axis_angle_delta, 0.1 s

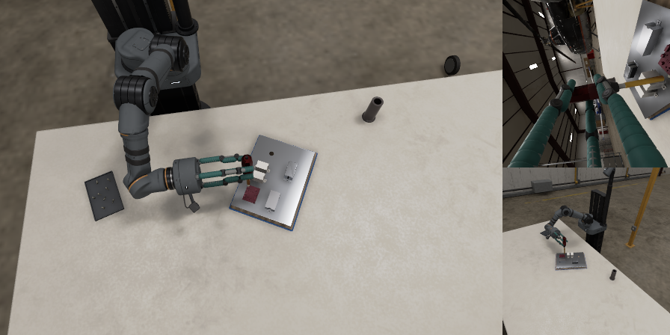R 582 313 184, 0 100 0, 50 0 -87, 45. Base. Camera 935 288 1002, -40 4 -92, 14 99 -2

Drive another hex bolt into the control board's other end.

position: 0.0 0.0 0.3; rotation: 1.00 -0.02 -0.08 0.2; gripper: 3.0
